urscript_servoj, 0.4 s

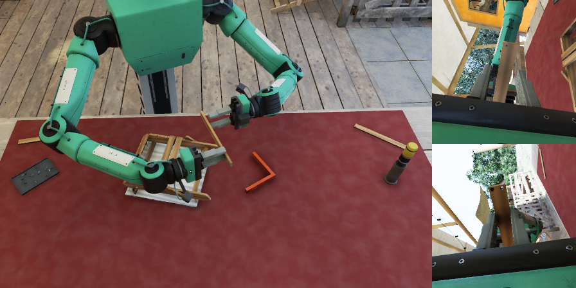R joints 71 32 -69 75 -23 50 8, 705 -15 289, 0 100 0, -1 0 -100, 21. L joints 47 35 -42 104 -56 47 -146, 571 14 291, -1 -100 0, 0 0 -100, 38. Torso joints 565. Base. Camera 1300 -302 1136, -58 26 -77, 41 91 1
servoj([1.2444, 0.5521, -1.2061, 1.3134, -0.4057, 0.8804, 0.1352]) # right
rq_move(206) # right
servoj([0.8287, 0.6023, -0.7377, 1.8237, -0.9728, 0.8290, -2.5444]) # left
rq_move(167) # left
set_torso([0.565])
set_base([0.000, 0.000, 0.0000])

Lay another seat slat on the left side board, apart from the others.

rq_move(215) # right
servoj([0.8370, 0.5844, -0.7506, 1.8146, -0.9888, 0.8167, -2.5374]) # left
set_base([0.000, 0.000, -0.0001])
